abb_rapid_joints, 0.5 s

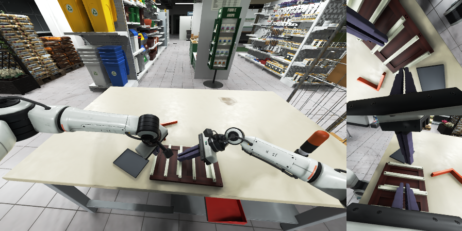R joints 55 39 -72 93 -80 50 -53, 471 -7 38, 2 75 -66, 100 -2 0, 7. L joints 89 30 -104 109 -115 78 -38, 481 112 55, 32 6 -94, -81 54 -24, 6. Torso joints 312. Base. Head 4 38. Camera 155 6 534, 79 6 -61, 7 -100 0
T_ROB_R: MoveAbsJ [55.2,38.8,-72.0,92.6,-79.6,50.5,-53.2], vmax, fine, tool0;
T_ROB_R: g_MoveTo 7.2;
T_ROB_L: MoveAbsJ [89.4,30.0,-103.9,109.3,-115.0,77.9,-37.8], vmax, fine, tool0;
T_ROB_L: g_MoveTo 6.1;
Set_torso [312.0];
Set_base [0.0,0.0,0.0];
Set_head [4.1,37.9];

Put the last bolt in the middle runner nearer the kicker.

T_ROB_R: MoveAbsJ [55.1,38.5,-72.6,92.1,-80.2,50.7,-53.0], vmax, fine, tool0;
T_ROB_R: g_MoveTo 8.6;
T_ROB_L: MoveAbsJ [85.0,27.0,-95.2,93.5,-101.3,71.1,-39.7], vmax, fine, tool0;
T_ROB_L: g_MoveTo 0.1;
Set_base [0.0,-0.1,0.0];
Set_head [3.9,37.9];
